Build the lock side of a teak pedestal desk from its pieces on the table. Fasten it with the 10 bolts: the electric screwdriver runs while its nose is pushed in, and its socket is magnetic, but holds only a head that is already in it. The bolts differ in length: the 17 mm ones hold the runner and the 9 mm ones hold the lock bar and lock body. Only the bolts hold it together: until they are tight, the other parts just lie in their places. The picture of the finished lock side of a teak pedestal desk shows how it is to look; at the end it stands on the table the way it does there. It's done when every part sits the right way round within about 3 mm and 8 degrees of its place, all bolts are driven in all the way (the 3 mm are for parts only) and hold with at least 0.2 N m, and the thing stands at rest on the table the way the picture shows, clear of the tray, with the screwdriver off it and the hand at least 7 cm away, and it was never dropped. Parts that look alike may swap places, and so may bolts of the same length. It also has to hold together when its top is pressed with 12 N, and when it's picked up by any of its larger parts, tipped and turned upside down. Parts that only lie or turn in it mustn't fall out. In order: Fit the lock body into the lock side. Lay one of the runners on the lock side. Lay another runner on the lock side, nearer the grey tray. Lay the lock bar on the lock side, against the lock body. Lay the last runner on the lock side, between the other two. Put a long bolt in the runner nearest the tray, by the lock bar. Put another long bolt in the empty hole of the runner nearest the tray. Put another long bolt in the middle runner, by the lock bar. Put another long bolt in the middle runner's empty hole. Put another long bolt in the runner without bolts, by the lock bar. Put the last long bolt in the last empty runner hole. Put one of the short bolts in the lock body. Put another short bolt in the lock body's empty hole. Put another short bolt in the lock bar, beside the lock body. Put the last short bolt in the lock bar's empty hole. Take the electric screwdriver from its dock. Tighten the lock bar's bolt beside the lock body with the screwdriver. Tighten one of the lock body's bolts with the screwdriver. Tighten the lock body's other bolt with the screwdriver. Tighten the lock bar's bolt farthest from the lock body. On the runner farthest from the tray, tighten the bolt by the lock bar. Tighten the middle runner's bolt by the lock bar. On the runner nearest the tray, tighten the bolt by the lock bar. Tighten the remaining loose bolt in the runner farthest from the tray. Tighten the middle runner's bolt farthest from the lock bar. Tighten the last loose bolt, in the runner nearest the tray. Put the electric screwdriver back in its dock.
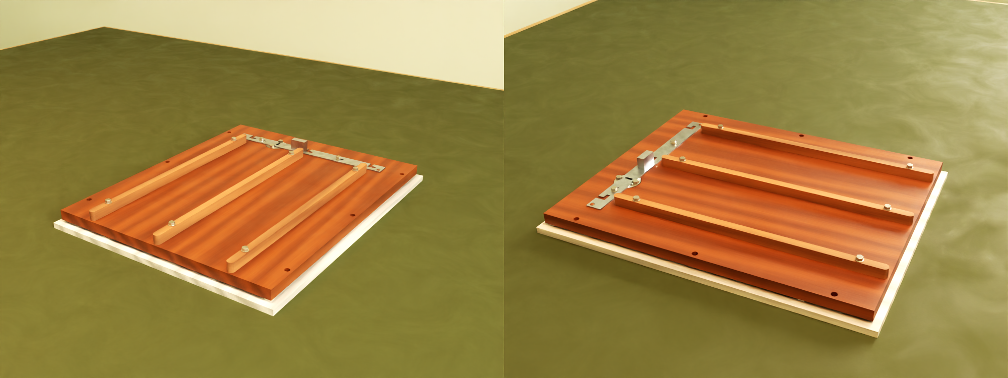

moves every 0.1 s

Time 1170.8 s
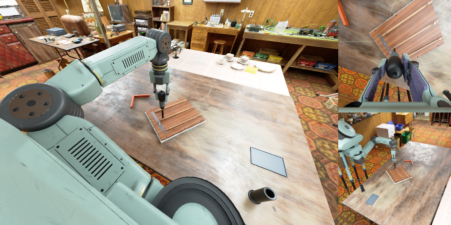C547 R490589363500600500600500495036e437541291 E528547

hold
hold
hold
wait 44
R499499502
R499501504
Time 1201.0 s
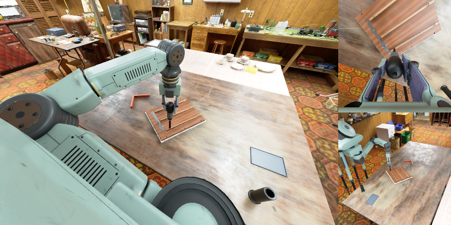C547 R500593348500600500600500495036e434544288 E528547

hold
hold
hold
hold
hold
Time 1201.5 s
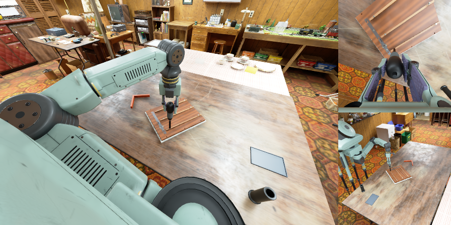C547 R500593348500600500600500495036e434544288 E528547

R500504500
hold
hold
hold
hold
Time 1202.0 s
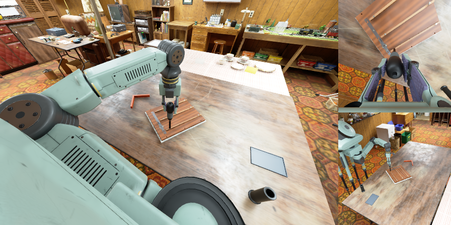C547 R500593348500600500600500495036e434544288 E528547

hold
hold
R500504500
hold
hold
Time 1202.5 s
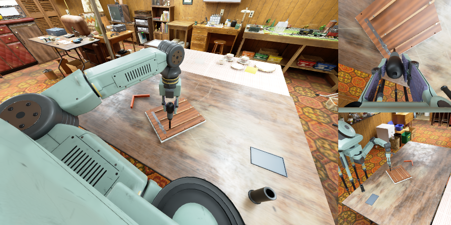C547 R500593348500600500600500495036e434544288 E528547

hold
hold
hold
hold
hold
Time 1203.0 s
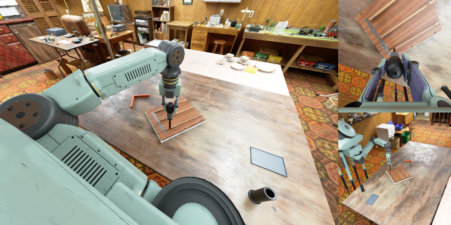C547 R500593348500600500600500495036e434544288 E528547

R500504500
hold
hold
hold
hold
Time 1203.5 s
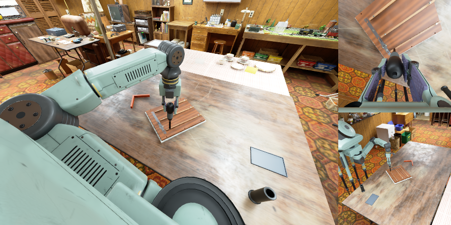C547 R500594348500600500600500495036e434544288 E528547

hold
hold
R500504500
hold
hold
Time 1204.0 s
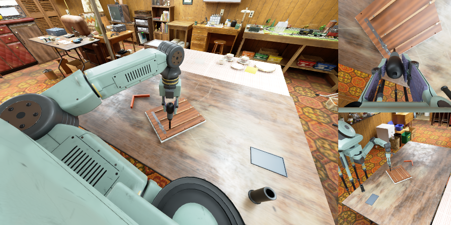C547 R500594348500600500600500495036e434545288 E528547

hold
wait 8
Re504480492
hold
hold
R501499500e500505502
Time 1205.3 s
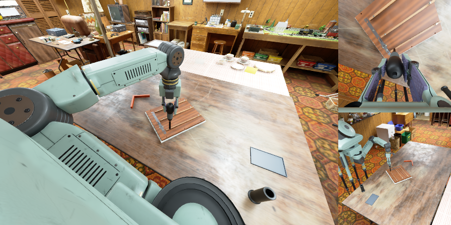C547 R500594348500600500600500495036e435540285 E528547

R501492500e498511506
R500491500
R500493500e499505503
hold
hold
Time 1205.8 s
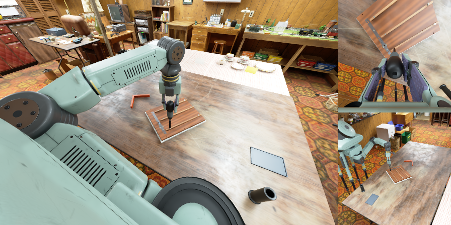C547 R500591348500600500600500495036e434543287 E528547

hold
hold
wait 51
R501497501
R502493504
R507492516
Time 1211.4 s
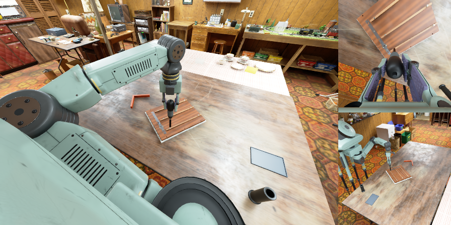C547 R501589349500600500600500495036e435542288 E528547

R512494529
R517497538
R520498542
R521499543
R521500543
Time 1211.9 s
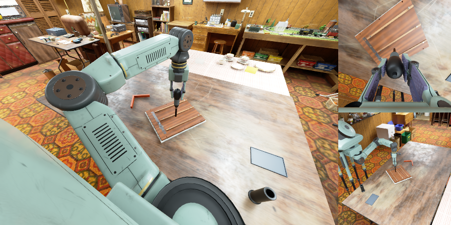C547 R510589370500600499600500495036e447541304 E528547

R521499544
R520499543
R520498542
R519499542
R519499542
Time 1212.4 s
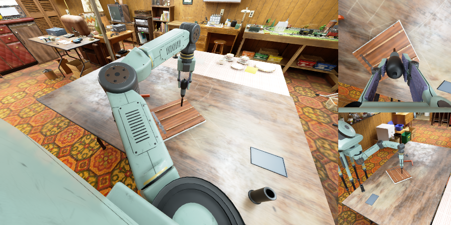C547 R521588393500600499600500495036e466543320 E528547

R519499542
R516499534
R511500524
R505500513
R502499505
